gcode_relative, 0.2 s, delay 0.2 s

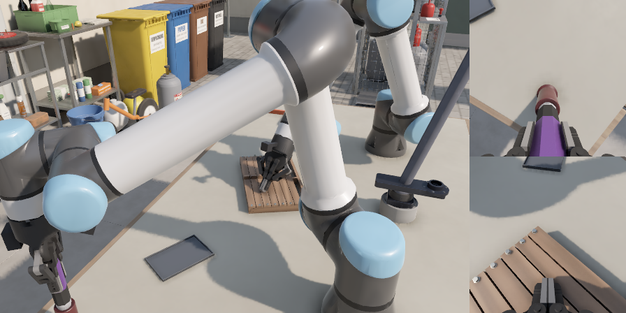R 383 60 812, 22 59 -78, 94 -34 1, 0. L 590 672 926, -4 -1 -100, -56 83 1, 27. Camera 72 1046 1454, 34 -82 -47, -93 -38 -2

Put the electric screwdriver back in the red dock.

T2 G91 G1 X0.0 Y0.0 Z0.0 A0.0 B0.0 C0.0 S18.3
